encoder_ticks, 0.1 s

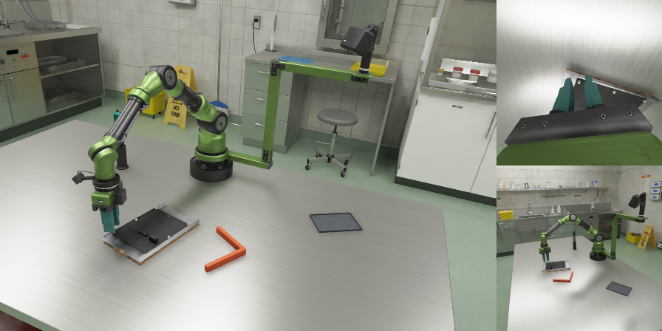R joints 16 46 15 78 -31 67 -124, 510 -54 50, 0 1 -100, -95 -30 0, 24. Camera 1200 601 703, -84 -31 -44, -38 92 7
2228,2571,2221,2940,1696,2815,635,24

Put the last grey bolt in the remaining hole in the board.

2226,2563,2222,2937,1694,2827,632,27
